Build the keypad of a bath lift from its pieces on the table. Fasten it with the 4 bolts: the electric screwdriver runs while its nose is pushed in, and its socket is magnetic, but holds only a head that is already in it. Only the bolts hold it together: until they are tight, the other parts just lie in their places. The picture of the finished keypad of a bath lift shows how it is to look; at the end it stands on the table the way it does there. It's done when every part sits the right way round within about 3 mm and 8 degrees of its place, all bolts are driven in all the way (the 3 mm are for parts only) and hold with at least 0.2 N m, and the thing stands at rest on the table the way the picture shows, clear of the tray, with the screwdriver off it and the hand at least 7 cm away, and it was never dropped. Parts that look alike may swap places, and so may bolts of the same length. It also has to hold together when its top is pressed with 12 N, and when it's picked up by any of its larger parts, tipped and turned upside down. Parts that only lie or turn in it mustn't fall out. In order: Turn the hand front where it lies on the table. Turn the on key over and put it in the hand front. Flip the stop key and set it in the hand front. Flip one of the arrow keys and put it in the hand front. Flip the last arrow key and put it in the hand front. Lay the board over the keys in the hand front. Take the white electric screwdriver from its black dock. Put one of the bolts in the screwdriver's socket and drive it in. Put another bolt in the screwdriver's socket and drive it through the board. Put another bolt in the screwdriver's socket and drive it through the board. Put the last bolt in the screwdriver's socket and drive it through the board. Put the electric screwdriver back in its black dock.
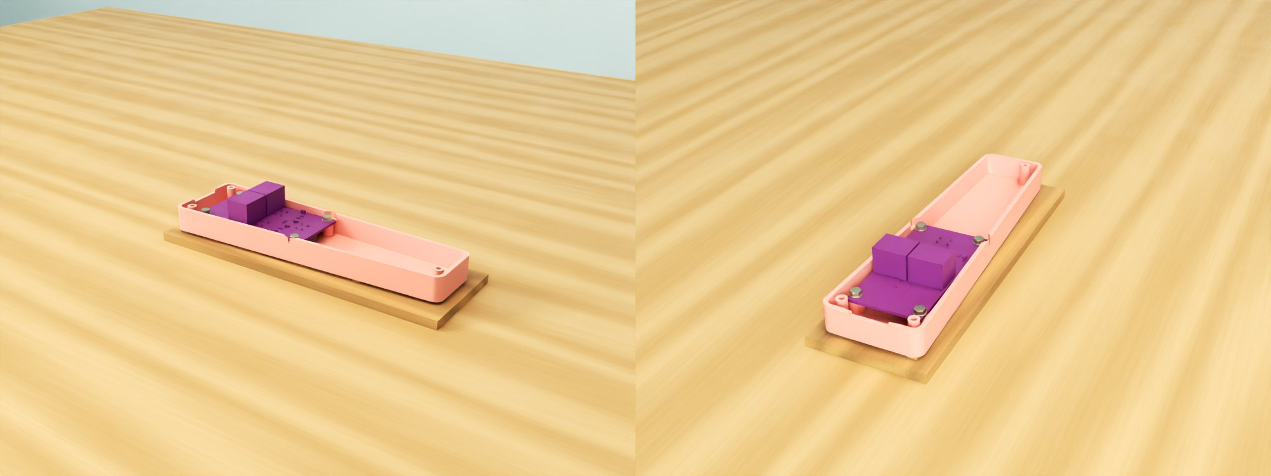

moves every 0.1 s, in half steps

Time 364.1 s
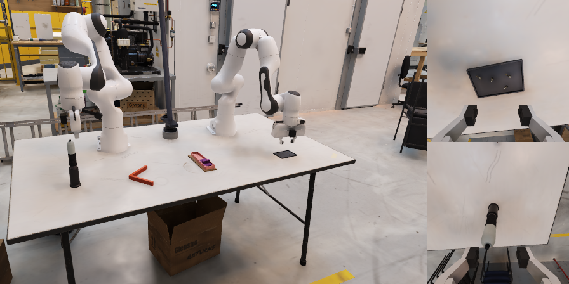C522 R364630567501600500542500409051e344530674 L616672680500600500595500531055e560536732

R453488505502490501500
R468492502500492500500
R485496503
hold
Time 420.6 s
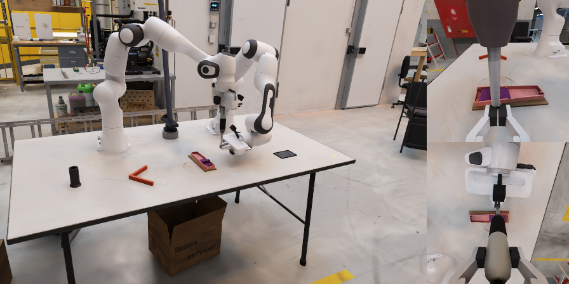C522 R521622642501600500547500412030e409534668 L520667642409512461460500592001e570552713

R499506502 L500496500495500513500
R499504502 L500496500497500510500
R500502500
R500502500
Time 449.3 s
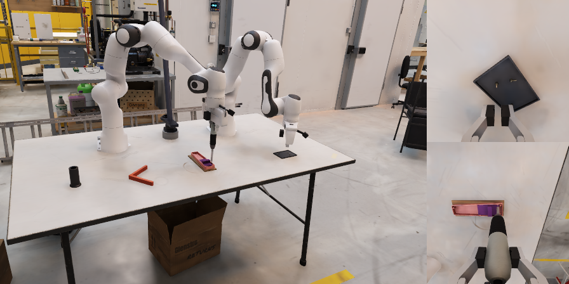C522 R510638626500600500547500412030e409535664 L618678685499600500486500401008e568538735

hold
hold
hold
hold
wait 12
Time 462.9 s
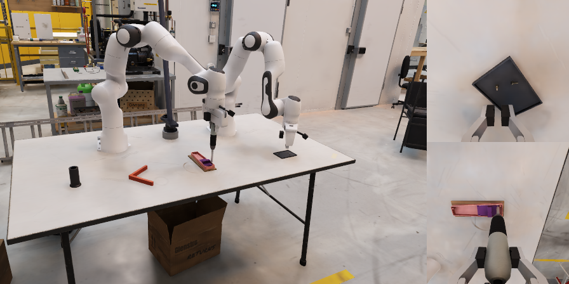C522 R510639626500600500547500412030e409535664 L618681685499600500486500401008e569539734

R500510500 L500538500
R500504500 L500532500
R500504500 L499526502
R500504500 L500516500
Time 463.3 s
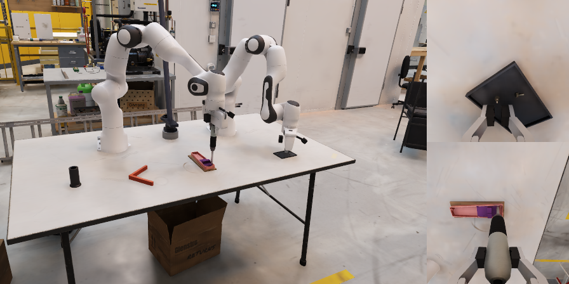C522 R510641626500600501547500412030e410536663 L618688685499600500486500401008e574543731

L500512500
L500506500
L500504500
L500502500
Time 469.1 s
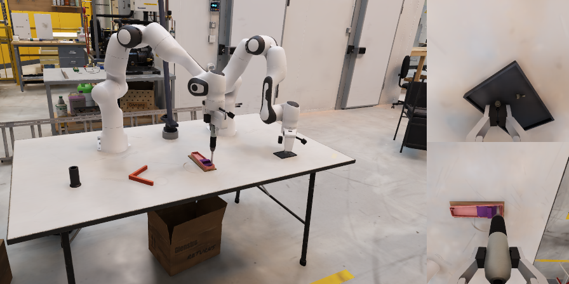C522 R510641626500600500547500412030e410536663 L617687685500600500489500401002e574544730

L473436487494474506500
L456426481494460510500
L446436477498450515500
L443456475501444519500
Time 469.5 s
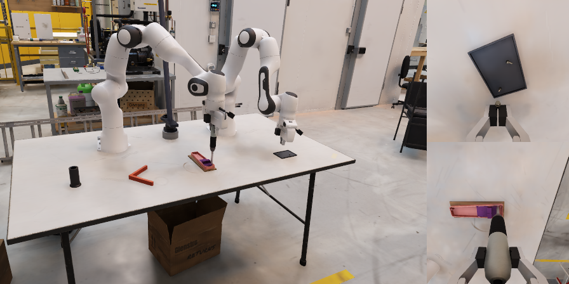C522 R510641626500600500547500412030e410536663 L608674681493600495520497402002e563535736

L443478475503444523500
L445490475503444523500
L446498477505444524500
L447498476505444524500
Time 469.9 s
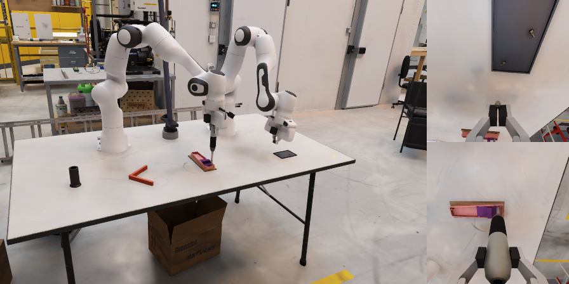C522 R510641626500600500547500412030e410536663 L597671676480598492558506419002e558533736

L448498478505444524500
L446498477505444524500
L446500477503444523500
L447502476505444524500
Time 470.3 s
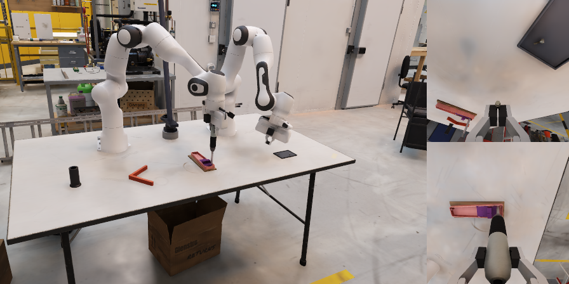C522 R510641626500600500547500412030e410536663 L587671672470594485582518445002e557533735

L447502476506444525500
L447500476506446525500
L447498476509446524500
L448498474511446525500
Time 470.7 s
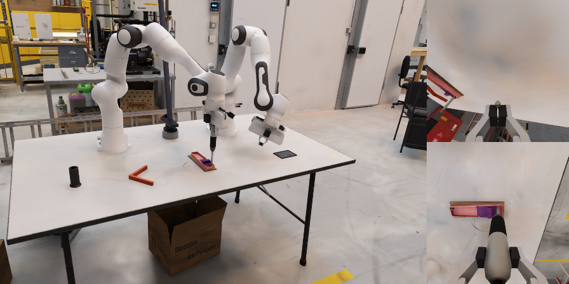C522 R510641626500600500547500412030e410536663 L574671666461589475592538489002e555533734

L447498476512448528500
L446498477512450528500
L446498477513450529500
L445500479515450530500
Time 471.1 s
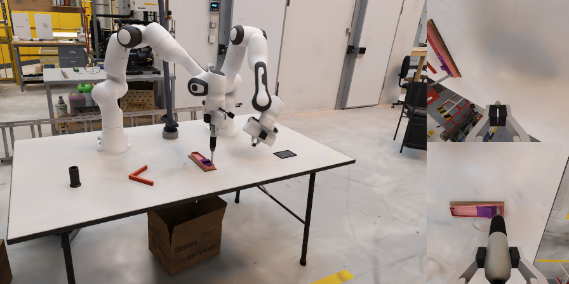C522 R510641626500600500547500412030e410536663 L563671661454583467579555527002e554533732

L445500479516452532500
L448498478517454533500
L449498477519454534500
L447500476519456534500
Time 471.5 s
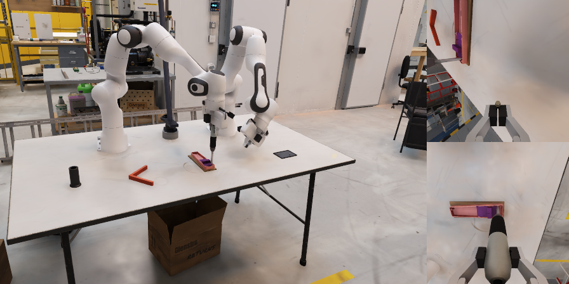C522 R510641626500600500547500412030e410536663 L552671656448575460549565559002e553534730

L445500475520458537500
L446498477520458537500e513508489
L448496478521458540500
L446498477521460540500
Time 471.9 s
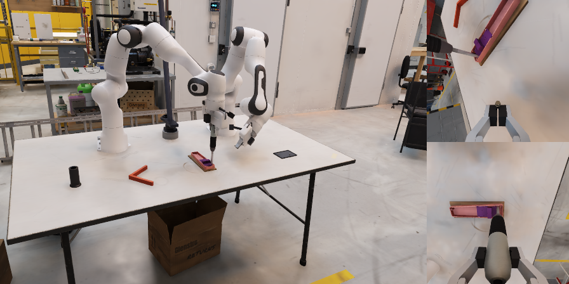C522 R510641626500600500547500412030e410536663 L542670652442568455514563576002e555536728

L449498477520462542500
L448498478520462542500
L450498478521460543500
L449498477522460541500
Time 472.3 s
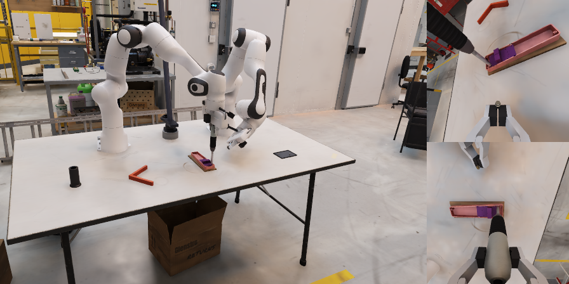C522 R510641626500600500547500412030e410536663 L530670646437555445467545583002e558538724

L449498477521462540500
L447500476521462540500
L445504475521462543500
L440508472520464542500
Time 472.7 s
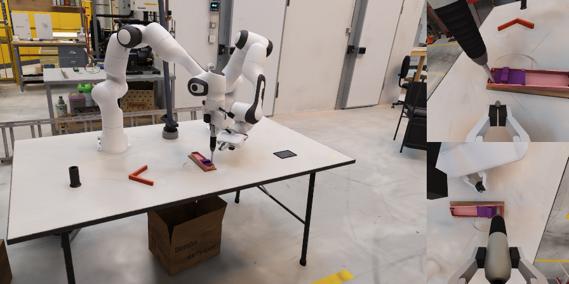C522 R510641626500600500547500412030e410536663 L519671641439546436435517574002e561542720

L436518467516474535500
L433526463512484528500
L448528467507492516500e520550454
L463524472503496506500
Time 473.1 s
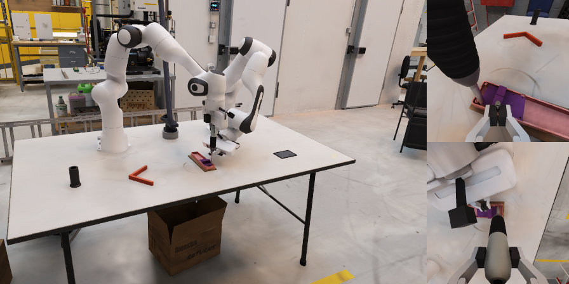C522 R510641626500600500547500412030e410536663 L507676634439541432426500567002e565551710

L480516479
R500498500 L490512489
L498510496
L499508502
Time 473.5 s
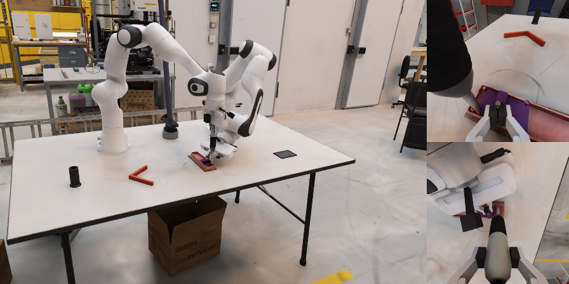C522 R510641626500600500547500412030e410536663 L504678632439541432426500567002e566555706

R500502500 L499508502
R501506498 L500506500
R500508500 L500506500
R502506501
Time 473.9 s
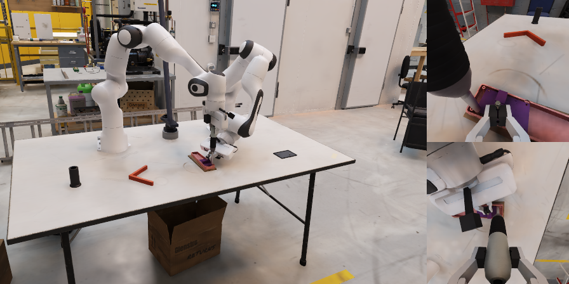C522 R510642626500600501547500412030e411536663 L504679632439540432426500567002e566556706

R502510501
R500510500
hold
hold
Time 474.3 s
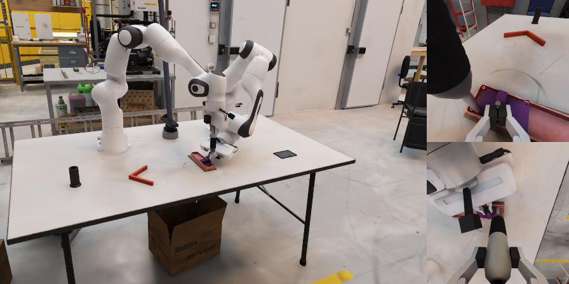C522 R510642626500600501547501412030e411536663 L504679632439540432426500567002e566556706

R499508502
hold
hold
hold
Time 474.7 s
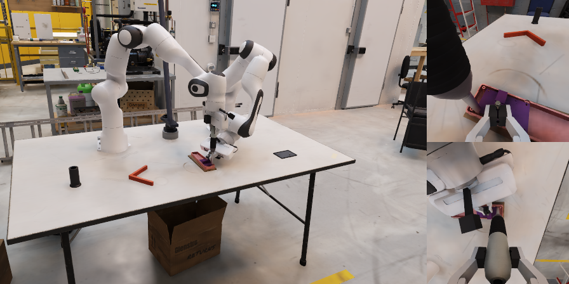C522 R510642626500600500547500412030e411536663 L504679632439540432426500567002e566556706

R498508499
hold
R498510499
hold
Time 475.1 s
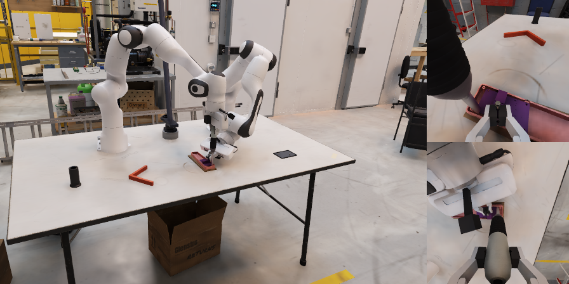C522 R510642626500600501547501412030e411536663 L504679632439540432426500567002e566556706

hold
hold
hold
R498508499
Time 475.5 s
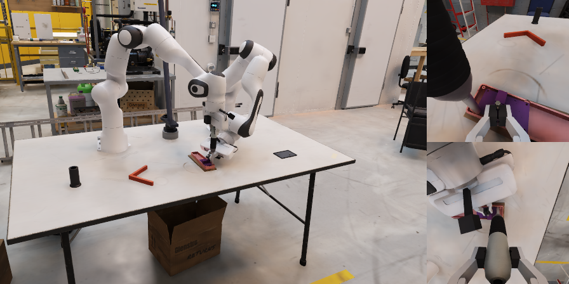C522 R510642625501600501547501412030e411536663 L505678632439540432425500567002e566556706

hold
R499510502
hold
hold
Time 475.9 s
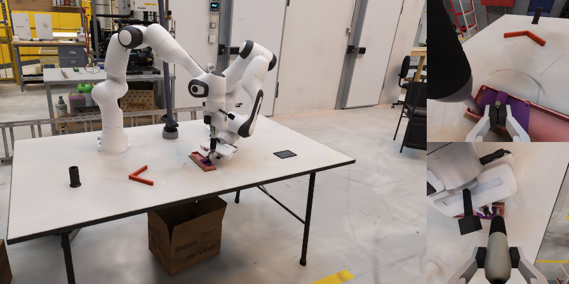C522 R510643626500600501547501412030e412536663 L504679631439540432425500567002e566556706

hold
R498510499
hold
hold
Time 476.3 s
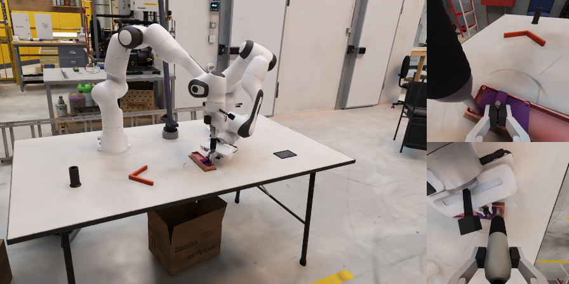C522 R510643626500600501547501412030e412536663 L504679631439540432426500567002e566556706

hold
hold
R497510501
hold
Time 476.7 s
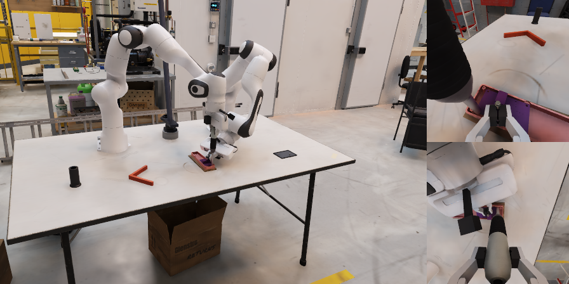C522 R510643626500600501547501412030e412536663 L504679631439540432426500567002e566556706

hold
hold
hold
hold
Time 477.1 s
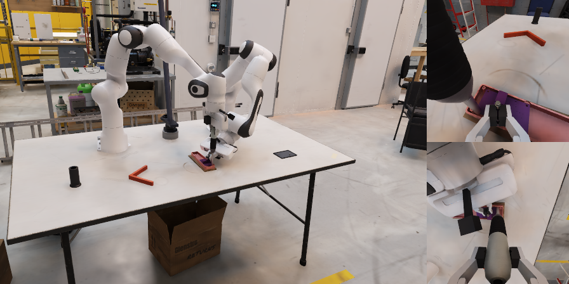C522 R510643626500600501547501412030e412536663 L504679631439540432426500567002e566556706

hold
R498508499
hold
hold
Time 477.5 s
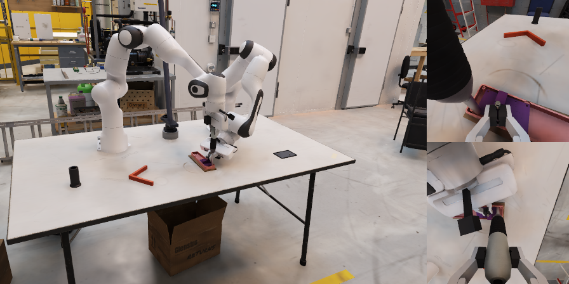C522 R510643626500600501547501412030e412536663 L504679631439540432426500567002e566556706

hold
hold
hold
hold
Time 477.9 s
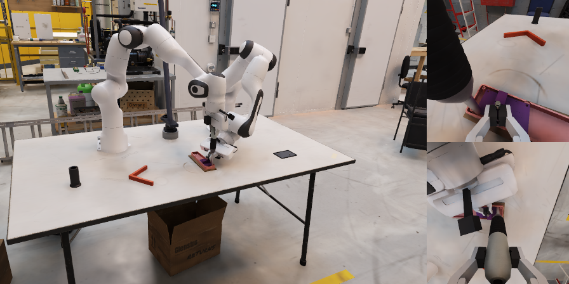C522 R510643626500600501547501412030e412536663 L504679631439540432426500567002e566556706

hold
hold
hold
hold
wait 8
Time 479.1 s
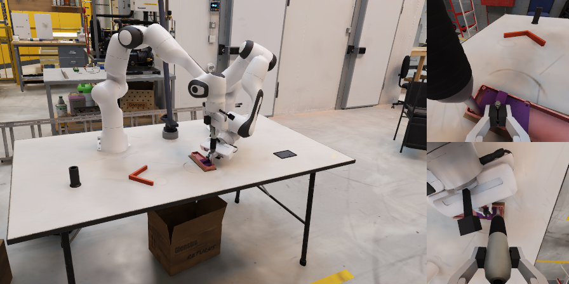C522 R510643626500600501547501412030e412536663 L504679631439540432426500567002e566556706

hold
hold
hold
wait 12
R498502499
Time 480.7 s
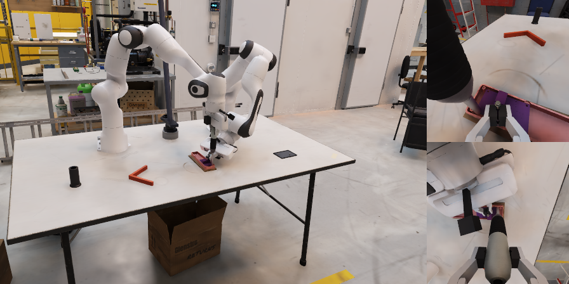C522 R510643626500600501547501412030e412536663 L504679631439540432426500567002e566556706

R497496501
R497488501
R498482499
R501466498
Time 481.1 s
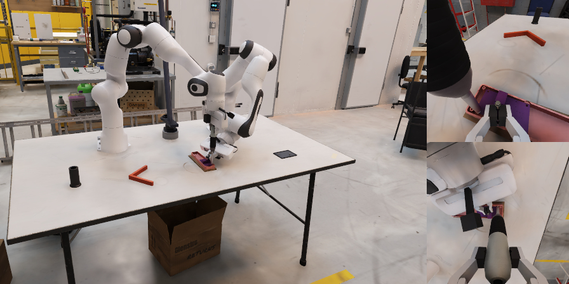C522 R510641626501600500547500412030e410536663 L504679631439540432426500567002e566556706

R500452500
R501432503 L501500503
R501416503 L501490503
R508410510 L510478511499500502500
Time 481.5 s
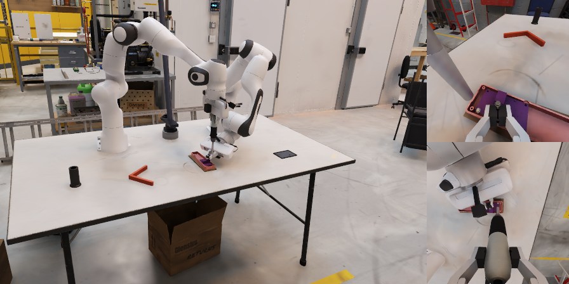C522 R510626626500600500547500412030e405533664 L504677632439540432425500567002e566555706

R517416522 L526466520495500504500
R530438541 L540464531490500508500
R539462553 L550464534487502511500
R539484556 L551472532486502512500
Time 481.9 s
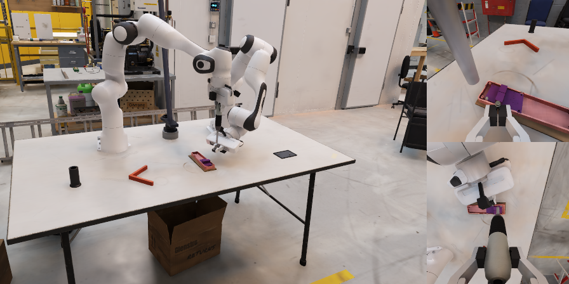C522 R516615635500600500547500412030e404532666 L513670638437532429425500567002e567549715

R533496550 L548476526488500512500
R524500535 L537484520489500510500
R517498526 L529488515491500507500
R511498516 L517494507
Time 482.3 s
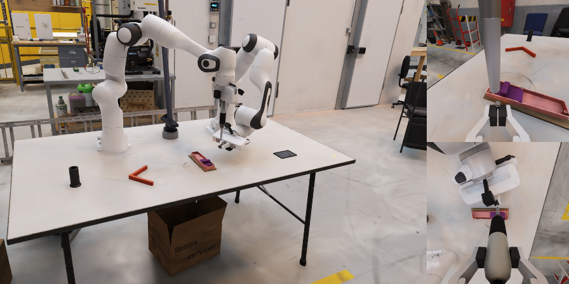C522 R521615642500600500547500412030e407533667 L520667642436524427425500566002e571547721

L505496503
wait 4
R500498500
hold
hold
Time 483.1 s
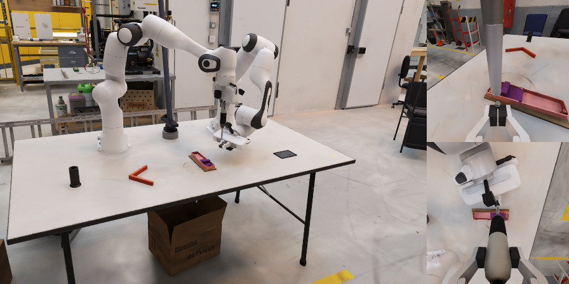C522 R521615642500600500547500412030e408534668 L520667642435524428425500567002e571546721

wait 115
R500500500
R498510499
R497520501
R498524499
R500518500
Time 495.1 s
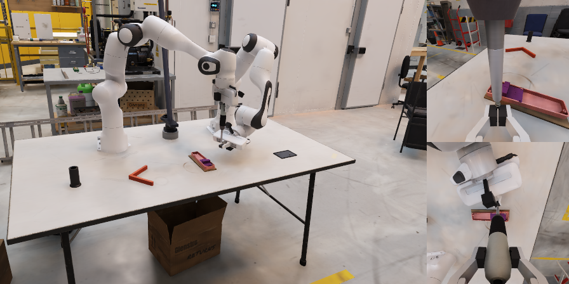C522 R521618642500600500547500412030e408534667 L520667642435524428425500567002e571546721

R500510500
hold
R500498500
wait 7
R498498499
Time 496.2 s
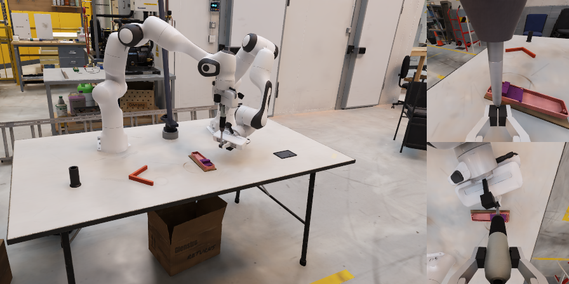C522 R521620642500600500547500412030e409534667 L520667642435524428425500567002e571546721

hold
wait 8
R499498502
hold
R501498503
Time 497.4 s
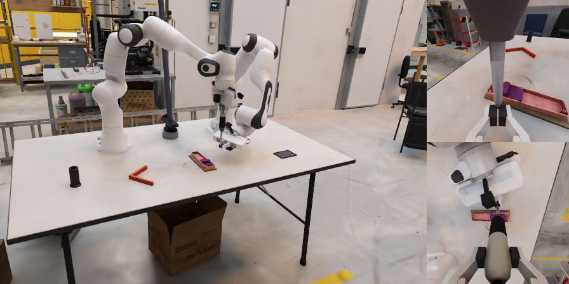C522 R521620642500600500547500412030e408534667 L520667642435524428425500567002e571546721

hold
hold
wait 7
R500500500
R500502500
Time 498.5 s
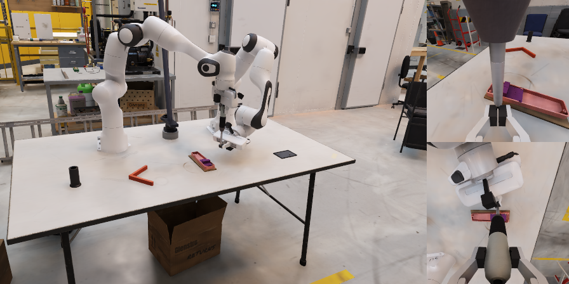C522 R521620642500600500547500412030e408534667 L520667642435524428425500567002e571546721

R500506500
R500506500
R500506500
R500508500
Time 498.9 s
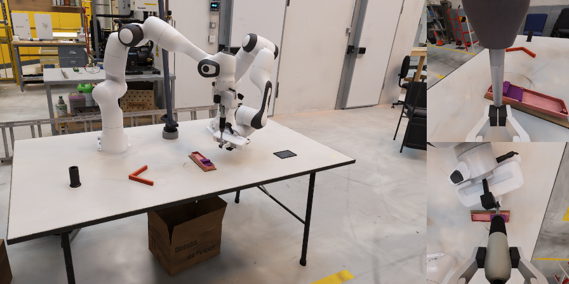C522 R521621642500600500547500412030e409534667 L520667642435524428425500567002e571547721

R499508502
R499510502
R499510502 L500496500
hold
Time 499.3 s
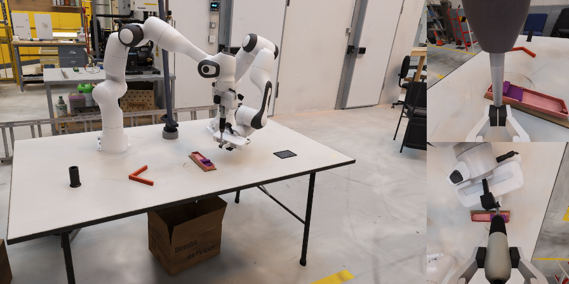C522 R521622643500600500547500412030e409534667 L520667642435524428425500567001e571547721

L501496498499500502500
L501498498495500504500
R498508499 L500498500491500507500
R497508501 L500498500489500510500
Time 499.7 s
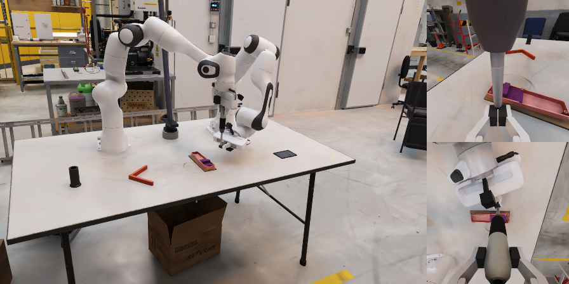C522 R521622643501600500547500412030e409534667 L521667642435521427426500567002e573548721

L500498500488500512500
L500498500488500512500e536530498
L500498500488500512500
R500502500 L500498500490500508500
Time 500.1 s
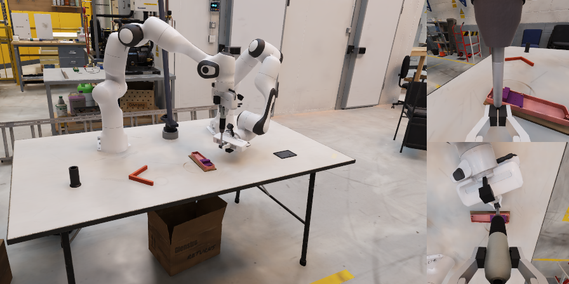C522 R521622643501600500547500412030e409534667 L520667642433508426426500567002e579554720

R500500500 L500498500492500505500
R498498499
hold
R498498499
